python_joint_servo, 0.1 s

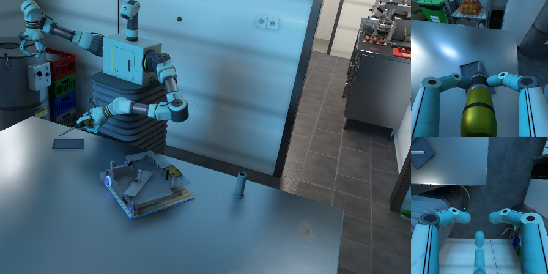R joints 122 70 -89 115 -125 147 -79, 356 -370 348, 0 0 -100, -34 -94 0, 36, tips 0 -26 133, 23 13 133, -22 13 133. L joints 66 51 -87 127 -135 37 -53, 443 36 120, 31 -77 -56, -70 -58 41, 28, tips 0 23 133, 18 -12 131, -20 -6 130. Torso joints 321. Base. Camera 1734 1353 1025, -80 -39 -46, -49 86 11
right.servo_j([2.135, 1.215, -1.561, 2.013, -2.175, 2.569, -1.375])
right.gripper.move(0.036)
right.move_thumb(0.000, -0.026, 0.133)
right.move_index(0.023, 0.013, 0.133)
right.move_middle(-0.022, 0.013, 0.133)
left.servo_j([1.145, 0.883, -1.516, 2.211, -2.359, 0.640, -0.933])
left.gripper.move(0.028)
left.move_thumb(0.000, 0.023, 0.133)
left.move_index(0.018, -0.012, 0.131)
left.move_middle(-0.020, -0.006, 0.130)
torso.move(0.321)
base.move(0.000, 0.000, 0.000)

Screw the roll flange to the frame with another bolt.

right.servo_j([2.135, 1.215, -1.561, 2.014, -2.175, 2.569, -1.374])
right.move_index(0.023, 0.014, 0.133)
left.servo_j([1.145, 0.885, -1.515, 2.213, -2.359, 0.640, -0.933])
left.gripper.move(0.013)
left.move_thumb(0.000, 0.007, 0.122)
left.move_index(-0.002, 0.002, 0.115)
left.move_middle(0.000, 0.004, 0.114)
base.move(0.000, 0.001, -0.006)
